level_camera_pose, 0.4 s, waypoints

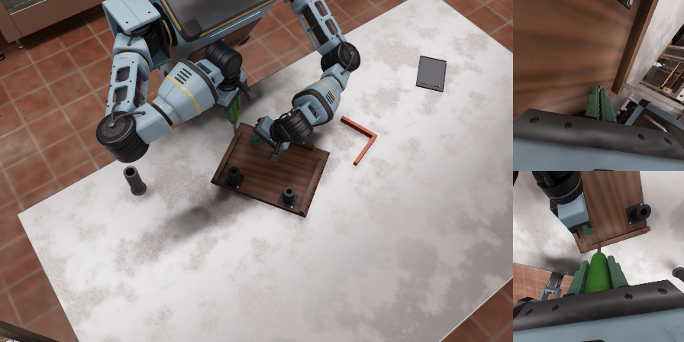R -59 1017 760, 7 100 -1, -46 3 -89, 33. L 1 1171 757, -58 77 26, -71 -64 30, 1. Base. Camera 1961, 1 88 48, 100 -1 0
R485754440507600499454503411033 L500793439442577526429436530001 B500500500

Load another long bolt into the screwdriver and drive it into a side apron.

R486757440509600503468505406000 L501798439444579526427438529000
